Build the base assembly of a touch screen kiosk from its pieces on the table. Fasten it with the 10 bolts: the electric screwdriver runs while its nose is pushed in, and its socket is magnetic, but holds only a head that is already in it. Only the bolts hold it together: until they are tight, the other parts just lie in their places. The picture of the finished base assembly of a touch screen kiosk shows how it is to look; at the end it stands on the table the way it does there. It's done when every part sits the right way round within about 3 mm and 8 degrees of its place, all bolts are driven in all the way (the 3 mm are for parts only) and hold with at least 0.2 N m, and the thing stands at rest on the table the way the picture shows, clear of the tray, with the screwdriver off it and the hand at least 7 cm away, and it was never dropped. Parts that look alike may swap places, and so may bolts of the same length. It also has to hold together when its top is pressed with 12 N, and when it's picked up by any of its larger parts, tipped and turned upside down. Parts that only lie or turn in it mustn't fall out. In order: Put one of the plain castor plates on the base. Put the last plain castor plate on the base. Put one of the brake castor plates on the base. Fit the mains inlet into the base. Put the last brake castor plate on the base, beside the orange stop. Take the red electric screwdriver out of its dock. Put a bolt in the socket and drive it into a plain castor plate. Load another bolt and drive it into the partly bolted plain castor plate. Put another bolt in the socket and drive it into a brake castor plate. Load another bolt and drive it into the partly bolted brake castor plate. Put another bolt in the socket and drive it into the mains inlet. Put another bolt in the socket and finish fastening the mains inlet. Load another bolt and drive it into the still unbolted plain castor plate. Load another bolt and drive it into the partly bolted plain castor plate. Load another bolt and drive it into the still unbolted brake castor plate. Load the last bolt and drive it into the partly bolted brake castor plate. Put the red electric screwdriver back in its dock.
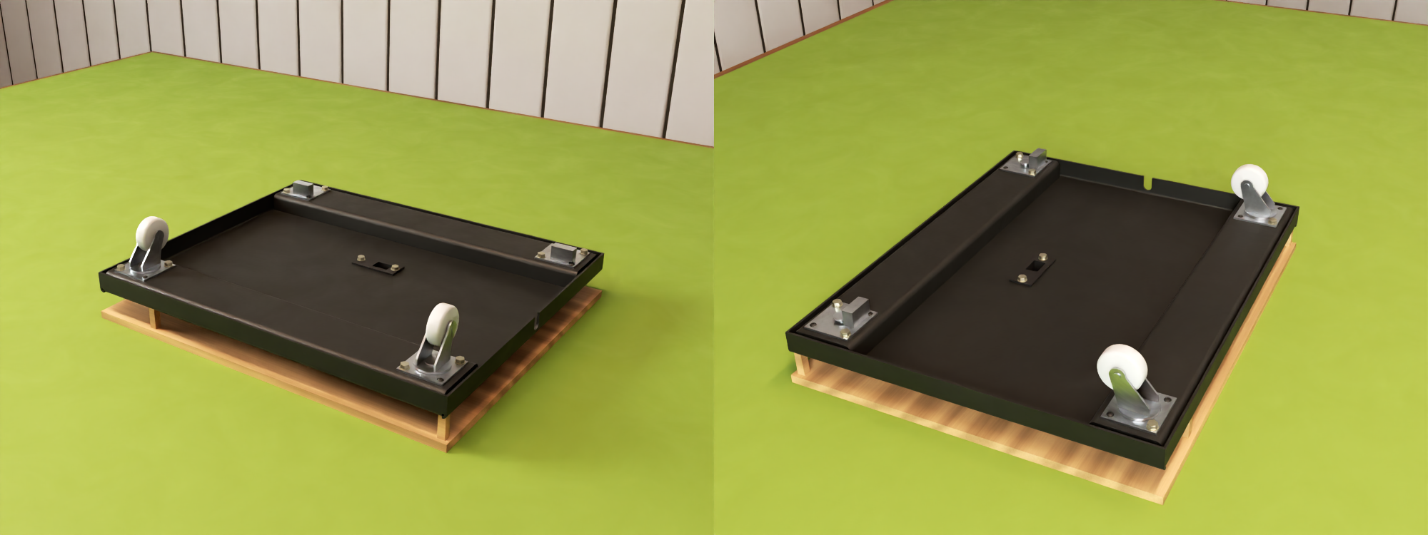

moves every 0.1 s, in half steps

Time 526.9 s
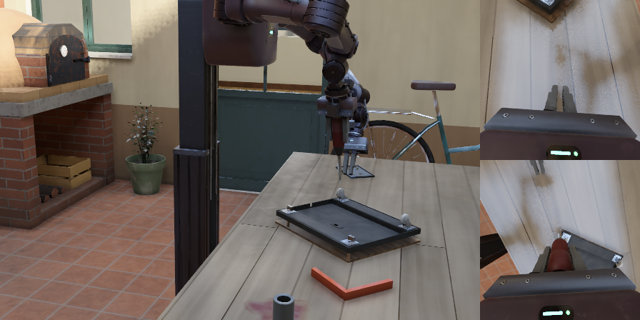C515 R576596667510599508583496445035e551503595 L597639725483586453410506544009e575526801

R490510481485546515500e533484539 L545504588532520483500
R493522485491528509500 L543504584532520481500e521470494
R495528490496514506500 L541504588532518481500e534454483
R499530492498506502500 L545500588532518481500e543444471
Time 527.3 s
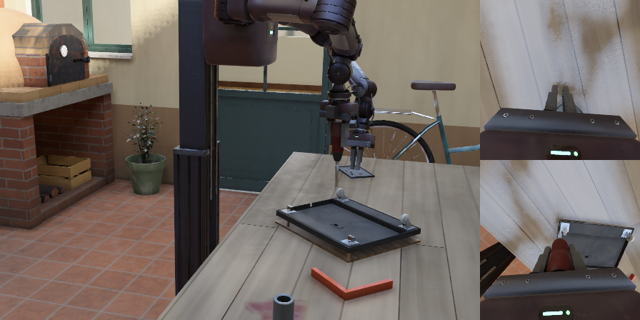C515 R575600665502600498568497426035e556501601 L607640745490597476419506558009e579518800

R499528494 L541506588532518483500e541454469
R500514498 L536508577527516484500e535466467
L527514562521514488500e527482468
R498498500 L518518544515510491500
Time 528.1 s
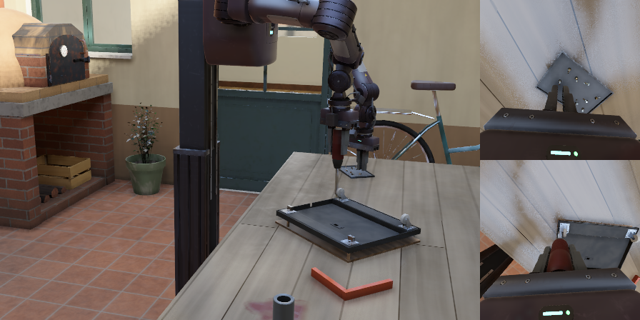C515 R576605664502600498567497426035e556504602 L617647765502600501428500570009e588512790

hold
hold
hold
hold
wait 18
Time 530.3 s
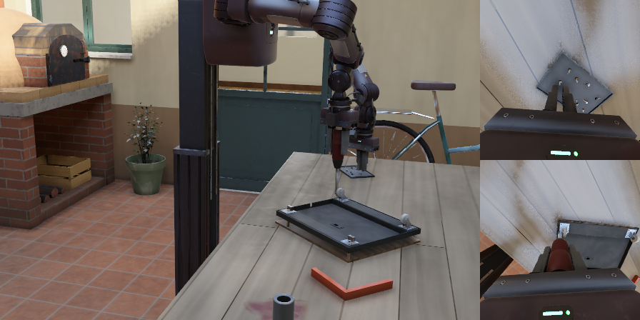C515 R576605664502600498567497426035e556504602 L617647765502600501428501570009e588512790

hold
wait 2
R498498498 L498502498500502500500
R498502496 L498508498500506498500e509504483
R498502496 L500510498500508498500
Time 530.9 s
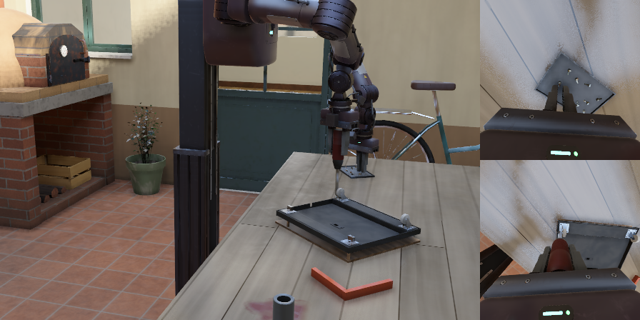C515 R576605664502600498567497426035e556504602 L617648765503600501431501572009e588512789

R498500498 L502510498500506500500
R500500500 L498510500500504500500e508508481
L498506498
R498500500 L500502498
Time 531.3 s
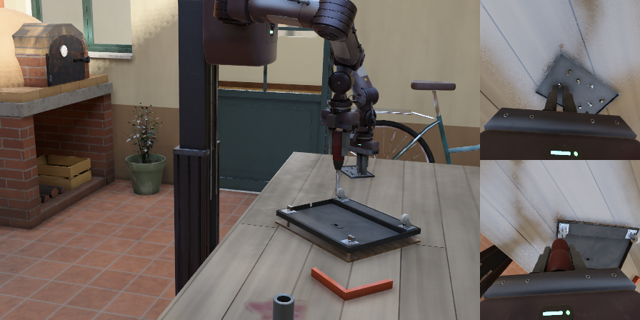C515 R576606664502600498567497426035e556504602 L618650765502600501432501574010e590513786

hold
R500500500
hold
R496498502
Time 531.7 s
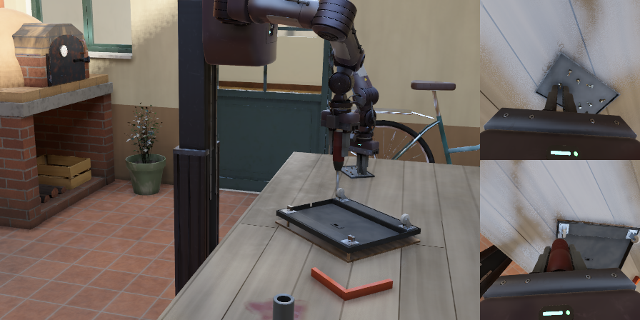C515 R576606664501600497567497426035e556505602 L618650765502600501432501574010e590513786

R494498499500500498500
R494498498
R496498496
R501498494
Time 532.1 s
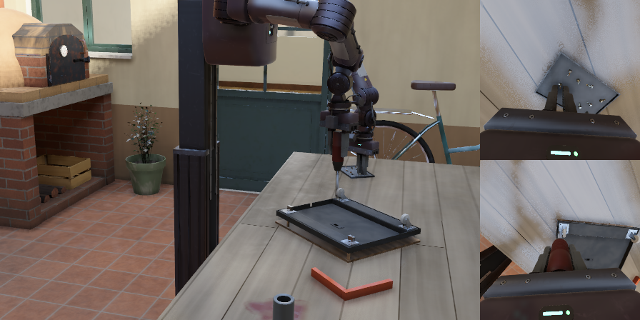C515 R576607663502600498567497426035e556505602 L618650765502600501432501574010e590513786

R502498496
R502496500
R500496504
R498498504
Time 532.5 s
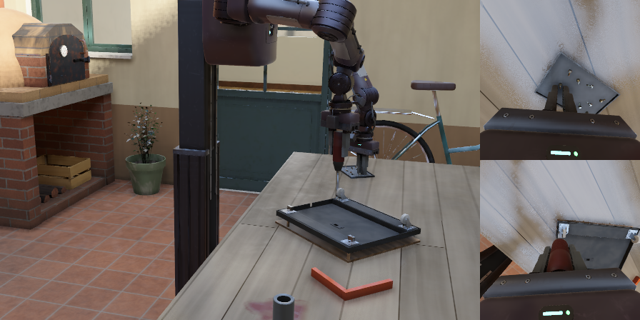C515 R576607664502600497567497426035e556505602 L618650765502600501432501574010e590513786

R496498502
R494496498
R497498494
R499498494
